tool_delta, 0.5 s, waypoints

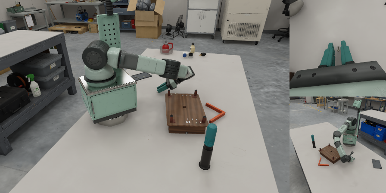R 87 670 1187, -84 54 -1, -1 0 100, 20. Camera 697, -1 52 85, 100 2 0

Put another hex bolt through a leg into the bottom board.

R495499501500522500500
